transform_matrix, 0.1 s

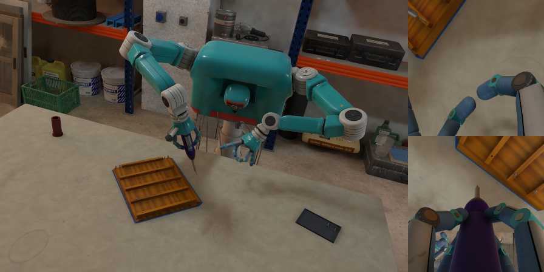R 467 -125 220, -19 27 -94, -87 -50 4, 29, tips 0 -21 123, 21 0 122, 0 22 122, -21 0 122. L 334 50 113, 24 -52 -82, -86 -51 7, 7, tips 0 11 111, 96 0 109, 0 -10 111, -96 0 109. Base. Camera 1486 69 915, -84 -12 -53, -21 97 12
right matrix: 0.462 -0.866 -0.192 0.467 -0.825 -0.499 0.266 -0.125 -0.326 0.035 -0.945 0.220; gripper: 0.029; thumb: 0.000 -0.021 0.123; index: 0.021 0.000 0.122; middle: 0.000 0.022 0.122; ring: -0.021 0.000 0.122
left matrix: 0.452 -0.858 0.244 0.334 -0.684 -0.508 -0.523 0.050 0.572 0.069 -0.817 0.113; gripper: 0.007; thumb: 0.000 0.011 0.111; index: 0.096 0.000 0.109; middle: 0.000 -0.010 0.111; ring: -0.096 0.000 0.109
base: 0.000 0.000 0.000

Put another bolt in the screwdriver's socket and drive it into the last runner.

right matrix: 0.403 -0.912 -0.077 0.476 -0.903 -0.410 0.131 -0.125 -0.151 0.017 -0.988 0.220; gripper: 0.014; thumb: 0.001 0.003 0.109; index: -0.013 0.000 0.099; middle: 0.006 -0.010 0.102; ring: 0.010 0.000 0.103
left matrix: 0.529 -0.820 0.219 0.347 -0.674 -0.563 -0.479 0.086 0.516 0.106 -0.850 0.126; gripper: 0.009; index: 0.096 0.000 0.108; middle: 0.000 -0.011 0.112
